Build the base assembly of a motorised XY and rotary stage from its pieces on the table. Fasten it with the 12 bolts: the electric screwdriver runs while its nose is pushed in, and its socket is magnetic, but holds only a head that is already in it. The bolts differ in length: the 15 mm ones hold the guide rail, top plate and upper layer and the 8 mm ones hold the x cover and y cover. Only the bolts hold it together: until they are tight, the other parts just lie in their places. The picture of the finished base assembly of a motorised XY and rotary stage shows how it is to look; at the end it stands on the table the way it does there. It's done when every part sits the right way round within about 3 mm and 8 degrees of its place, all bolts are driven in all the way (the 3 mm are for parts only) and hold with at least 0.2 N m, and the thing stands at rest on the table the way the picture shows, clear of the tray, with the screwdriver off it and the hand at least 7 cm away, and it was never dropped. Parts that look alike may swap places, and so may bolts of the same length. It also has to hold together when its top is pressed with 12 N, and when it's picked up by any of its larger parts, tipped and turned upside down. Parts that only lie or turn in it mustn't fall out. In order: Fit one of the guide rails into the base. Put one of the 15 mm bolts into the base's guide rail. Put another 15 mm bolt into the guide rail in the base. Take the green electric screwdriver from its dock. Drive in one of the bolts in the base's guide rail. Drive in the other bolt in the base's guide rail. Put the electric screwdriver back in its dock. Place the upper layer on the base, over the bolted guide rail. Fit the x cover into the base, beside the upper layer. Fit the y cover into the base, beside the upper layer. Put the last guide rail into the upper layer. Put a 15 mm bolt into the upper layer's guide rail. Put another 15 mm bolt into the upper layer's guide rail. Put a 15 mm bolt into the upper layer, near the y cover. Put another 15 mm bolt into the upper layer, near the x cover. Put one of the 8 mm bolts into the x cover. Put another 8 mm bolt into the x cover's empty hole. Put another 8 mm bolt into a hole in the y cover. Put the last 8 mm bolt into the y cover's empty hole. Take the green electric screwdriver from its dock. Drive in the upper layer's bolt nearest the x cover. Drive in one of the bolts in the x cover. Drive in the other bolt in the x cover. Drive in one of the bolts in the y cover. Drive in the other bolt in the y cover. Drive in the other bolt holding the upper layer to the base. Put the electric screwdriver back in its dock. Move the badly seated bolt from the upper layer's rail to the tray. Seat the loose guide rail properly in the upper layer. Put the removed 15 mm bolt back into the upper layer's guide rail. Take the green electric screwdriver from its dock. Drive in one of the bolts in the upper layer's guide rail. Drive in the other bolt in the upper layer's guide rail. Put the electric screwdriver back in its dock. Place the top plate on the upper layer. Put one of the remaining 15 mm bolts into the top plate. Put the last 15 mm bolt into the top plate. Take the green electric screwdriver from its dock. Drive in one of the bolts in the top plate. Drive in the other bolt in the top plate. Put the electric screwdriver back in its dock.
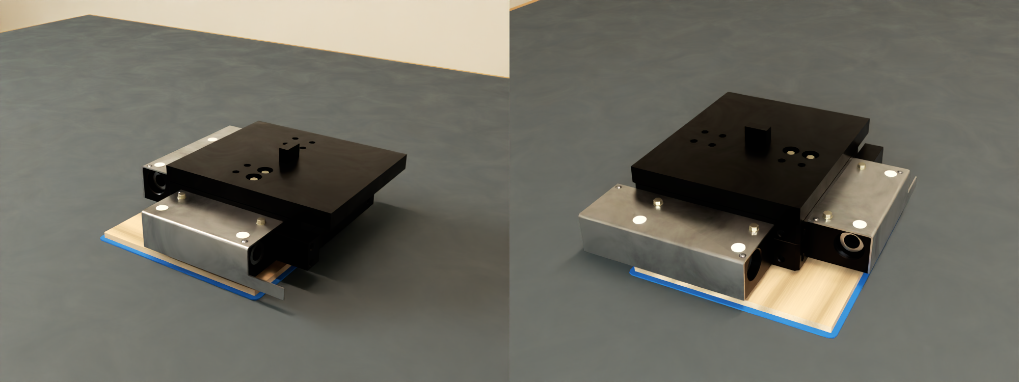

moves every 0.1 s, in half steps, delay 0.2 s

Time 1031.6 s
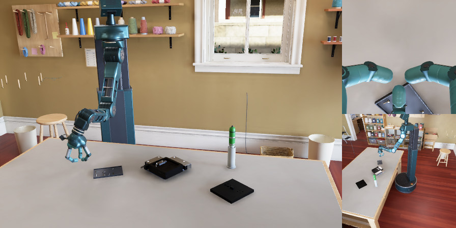C518 R376681629501599511580492559020t500481636i516509636m484509636e404634697

R431482519508536501500t500501500
R435482519508534502500
R443482515506530502500
R456488511506522502500i499500500
